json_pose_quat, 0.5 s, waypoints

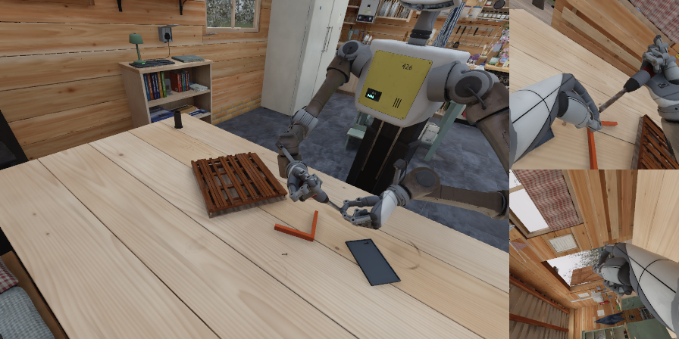R 719 227 312, -7 71 70, 83 43 -36, 0, tips 25 84 119, 25 83 97, 6 39 68, -12 34 64. L 582 236 137, 49 -74 -46, -75 -63 22, 0, tips 19 -45 122, 20 -56 123, 7 -48 68, -11 -46 61. Base. Camera 1104 475 605, -50 -65 -57, -83 55 9
{"right": {"position": [0.719, 0.227, 0.312], "rotation": [0.819, -0.327, -0.210, -0.423], "gripper": 0.000, "thumb": [0.025, 0.084, 0.119], "index": [0.025, 0.083, 0.097], "middle": [0.006, 0.039, 0.068], "ring": [-0.012, 0.034, 0.064]}, "left": {"position": [0.582, 0.236, 0.137], "rotation": [0.300, 0.796, -0.309, 0.425], "gripper": 0.000, "thumb": [0.019, -0.045, 0.122], "index": [0.020, -0.056, 0.123], "middle": [0.007, -0.048, 0.068], "ring": [-0.011, -0.046, 0.061]}, "base": [0.000, 0.000, 0.000]}

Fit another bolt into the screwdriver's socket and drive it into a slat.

{"right": {"position": [0.718, 0.227, 0.312], "rotation": [0.819, -0.328, -0.208, -0.422], "thumb": [0.028, 0.096, 0.109], "index": [0.025, 0.077, 0.096], "middle": [0.006, 0.041, 0.065], "ring": [-0.012, 0.037, 0.061]}, "left": {"position": [0.584, 0.237, 0.137], "rotation": [0.303, 0.802, -0.294, 0.423], "thumb": [0.017, -0.053, 0.118], "index": [0.021, -0.049, 0.119]}}
